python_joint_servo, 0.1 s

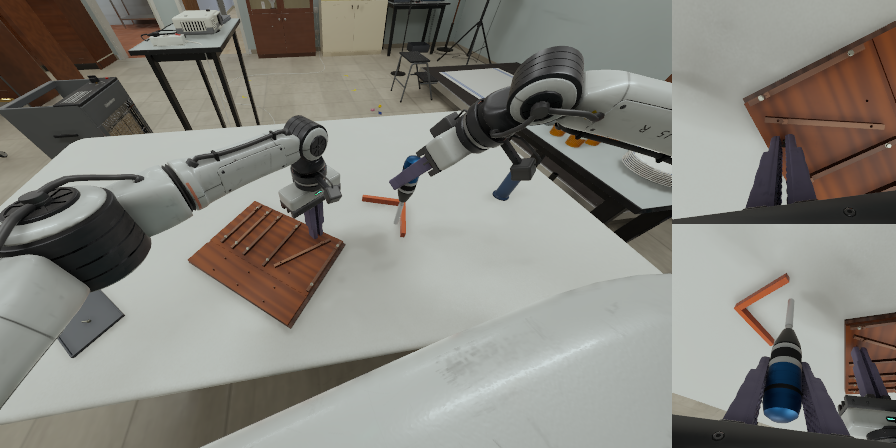R joints 98 83 -89 129 -99 67 -151, 461 -299 185, 51 18 -84, -33 94 0, 37. L joints 83 -11 -91 53 84 -86 87, 496 -99 41, 0 0 -100, -38 92 0, 6. Torso joints 294. Base. Head -20 50. Camera 143 -26 499, 60 -22 -77, -34 -94 0
right.servo_j([1.715, 1.448, -1.560, 2.247, -1.731, 1.170, -2.630])
right.gripper.move(0.037)
left.servo_j([1.451, -0.192, -1.594, 0.929, 1.474, -1.497, 1.518])
left.gripper.move(0.006)
torso.move(0.294)
base.move(0.000, 0.000, 0.000)
head.move(-0.348, 0.874)

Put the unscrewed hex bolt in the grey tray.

right.servo_j([1.714, 1.448, -1.560, 2.249, -1.733, 1.169, -2.628])
right.gripper.move(0.027)
left.servo_j([1.448, -0.185, -1.594, 0.935, 1.475, -1.489, 1.989])
left.gripper.move(0.000)
torso.move(0.296)
